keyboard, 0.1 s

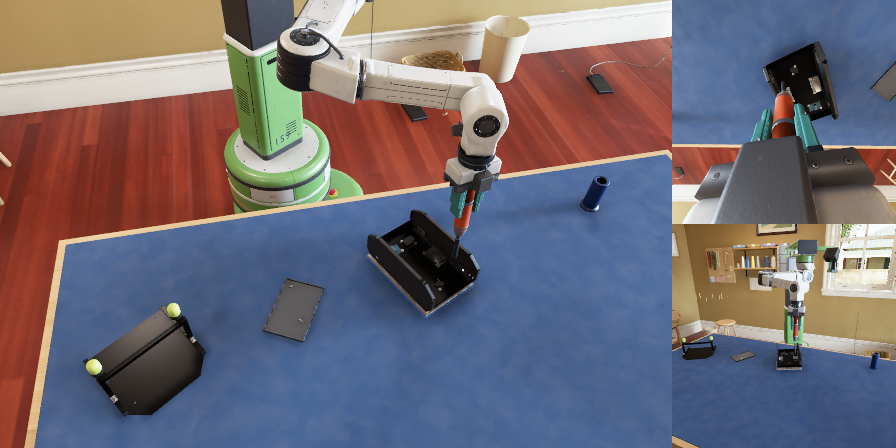R 264 814 757, 2 100 -6, -92 -1 -40, 30. Base. Camera 1819, 0 75 66, 100 0 0

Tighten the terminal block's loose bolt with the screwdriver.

> a6 f12 s4 e1 x30
